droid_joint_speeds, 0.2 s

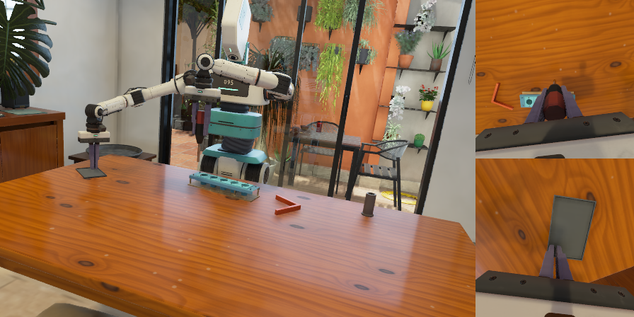R joints 39 62 -45 72 -110 81 -56, 458 -514 15, 0 0 -100, 85 -53 0, 6. L joints 96 13 -82 72 -87 101 61, 518 50 271, -1 0 -100, 3 -100 0, 34. Torso joints 376. Base. Camera 1725 634 500, -92 -32 -23, -35 93 10

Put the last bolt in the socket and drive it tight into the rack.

[0.00, 0.00, 0.00, 0.00, 0.00, 0.00, 0.00, 0.95, 0.00, 0.00, 0.00, 0.00, 0.00, 0.00, 0.00, 1.00, 0.000, 0.000, 0.000, 0.00]
